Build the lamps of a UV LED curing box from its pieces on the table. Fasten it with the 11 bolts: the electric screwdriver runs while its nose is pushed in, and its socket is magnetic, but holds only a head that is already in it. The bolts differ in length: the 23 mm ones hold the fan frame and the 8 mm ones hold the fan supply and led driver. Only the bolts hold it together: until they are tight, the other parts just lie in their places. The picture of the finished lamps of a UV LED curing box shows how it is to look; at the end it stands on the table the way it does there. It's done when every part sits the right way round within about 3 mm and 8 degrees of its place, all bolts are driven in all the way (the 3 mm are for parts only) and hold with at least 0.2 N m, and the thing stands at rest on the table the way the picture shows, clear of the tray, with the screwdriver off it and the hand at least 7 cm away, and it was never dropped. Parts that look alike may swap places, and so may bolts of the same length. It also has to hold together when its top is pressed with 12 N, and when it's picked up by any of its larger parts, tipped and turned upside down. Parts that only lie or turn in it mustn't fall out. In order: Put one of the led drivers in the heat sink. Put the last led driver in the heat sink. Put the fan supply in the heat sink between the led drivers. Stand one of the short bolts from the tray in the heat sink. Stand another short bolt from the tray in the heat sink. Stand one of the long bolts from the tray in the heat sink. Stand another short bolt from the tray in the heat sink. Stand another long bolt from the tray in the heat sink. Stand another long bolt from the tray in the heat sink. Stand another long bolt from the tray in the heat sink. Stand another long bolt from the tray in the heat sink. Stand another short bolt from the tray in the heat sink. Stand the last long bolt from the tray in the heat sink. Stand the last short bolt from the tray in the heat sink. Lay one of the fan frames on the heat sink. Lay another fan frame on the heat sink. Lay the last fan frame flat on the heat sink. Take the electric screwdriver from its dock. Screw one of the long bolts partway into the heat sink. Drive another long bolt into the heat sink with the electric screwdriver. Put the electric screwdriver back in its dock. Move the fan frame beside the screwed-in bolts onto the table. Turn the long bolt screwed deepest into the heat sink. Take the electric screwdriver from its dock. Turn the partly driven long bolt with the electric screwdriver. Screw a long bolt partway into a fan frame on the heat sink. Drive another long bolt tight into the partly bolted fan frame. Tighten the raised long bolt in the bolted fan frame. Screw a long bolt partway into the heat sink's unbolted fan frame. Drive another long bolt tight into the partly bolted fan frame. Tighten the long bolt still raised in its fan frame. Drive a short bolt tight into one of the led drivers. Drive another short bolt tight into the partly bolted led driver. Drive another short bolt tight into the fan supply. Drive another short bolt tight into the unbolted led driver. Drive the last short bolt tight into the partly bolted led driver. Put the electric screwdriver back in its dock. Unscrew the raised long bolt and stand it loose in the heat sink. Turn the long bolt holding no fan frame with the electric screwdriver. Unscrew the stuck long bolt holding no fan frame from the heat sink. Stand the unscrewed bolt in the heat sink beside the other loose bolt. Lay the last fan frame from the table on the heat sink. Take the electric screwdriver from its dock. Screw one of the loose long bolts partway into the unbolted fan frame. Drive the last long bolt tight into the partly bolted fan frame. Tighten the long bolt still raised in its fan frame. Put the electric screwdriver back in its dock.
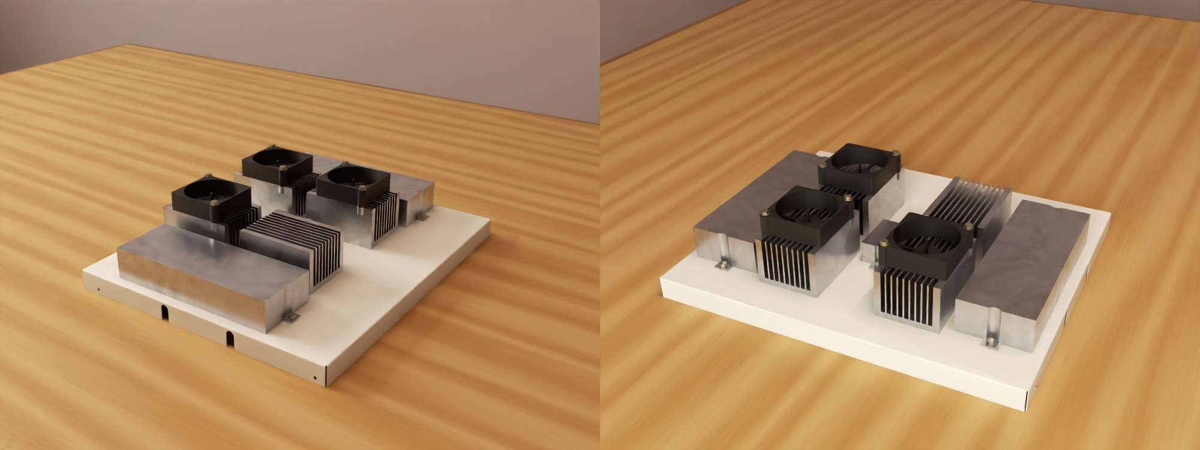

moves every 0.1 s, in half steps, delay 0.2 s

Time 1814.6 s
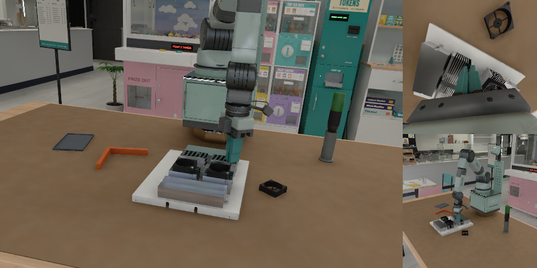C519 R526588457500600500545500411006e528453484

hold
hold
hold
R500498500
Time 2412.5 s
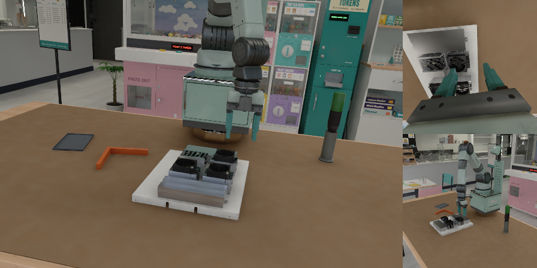C519 R536571463500600500600500495056e518440496

R599452517500470500500
R597454521502470499500
R594456528502470499500
R593458533500472500500
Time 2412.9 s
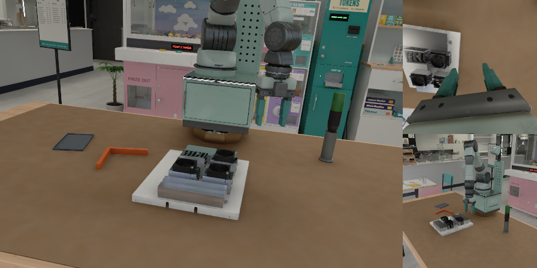C519 R556561467500600500599500517057e525436502

R595460539500472500500
R594464545500470500500
R592462549500470500500
R588464554500470500500
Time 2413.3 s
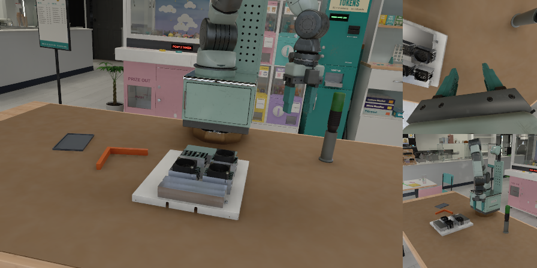C519 R575553474500600500593500537057e532433507

R584464559502472499500e523496516
R583466565502472499500
R583468569500472500500
R580472571500470500500
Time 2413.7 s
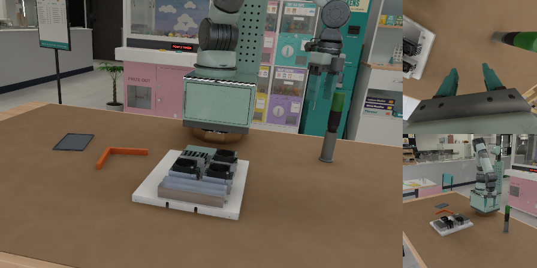C519 R593545487500600500583500555057e537432512

R575474577500470500500
R566480576500472500500
R553492568500478500500
R539508551502484499500
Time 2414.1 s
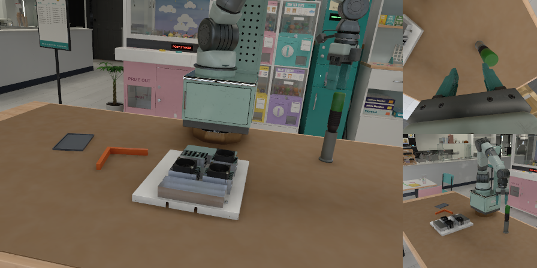C519 R608540502499600499570501571057e545432516

R521524527502490499500
R507524507
R501514502
hold
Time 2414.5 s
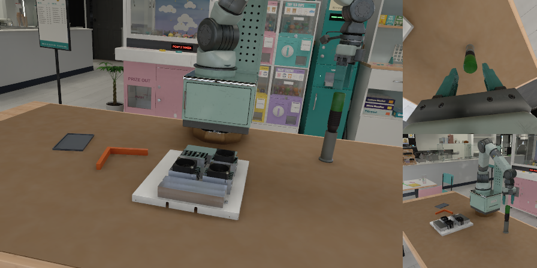C519 R614543509500600500564500577057e549435516

hold
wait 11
R500508500
R500524500
R500542500
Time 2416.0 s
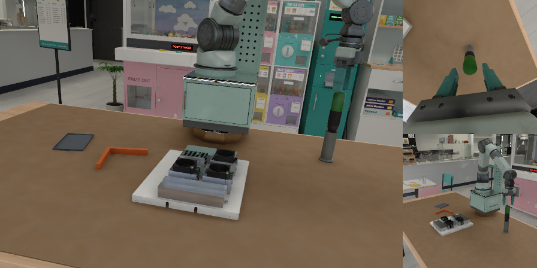C519 R613544509500600500564500577057e550435516

R498556501
R498564501
R500566500
R502560499
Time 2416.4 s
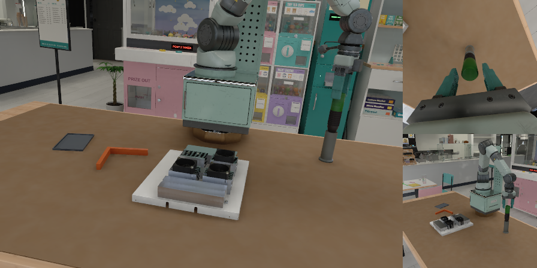C519 R613553509500600500564500577057e555439513

R499548498
R500530500
hold
R500502500
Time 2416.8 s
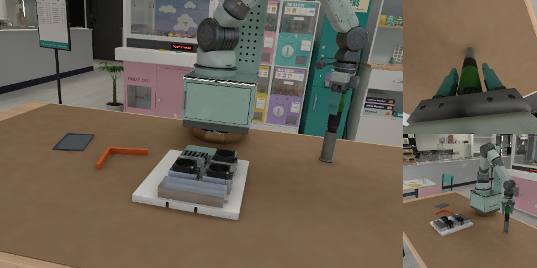C519 R613564509500600500564500577057e560444510

hold
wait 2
R500502500
R502504499
R503506501
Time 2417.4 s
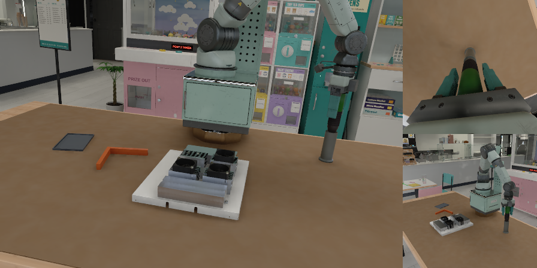C519 R613565509500600500564500577057e560444510

R501508502
R500508500
R500508500
R500508500
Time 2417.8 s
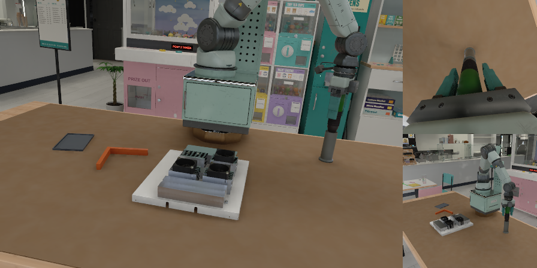C519 R613566509500600500564500577057e561445510

R500510500
R498500501
hold
hold
